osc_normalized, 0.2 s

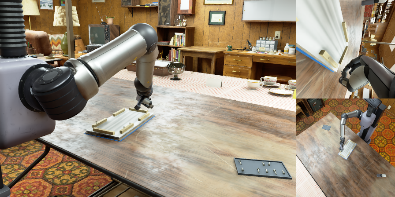R 639 19 58, 63 -18 -75, 25 97 -2, 0, tips 15 34 90, 16 45 92, 6 36 59, -8 34 52. Base. Camera -302 -706 438, 76 59 -27, 62 -79 1

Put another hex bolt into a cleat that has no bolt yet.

[0.004, 0.042, -0.013, -0.017, -0.068, 0.168, 1.00, 0.000, 0.000, 0.000, 0.000, 0.000, 0.000, 0.000, 0.000, 0.000, 0.000, 0.000, 0.000, 0.000, 0.000, 0.000]
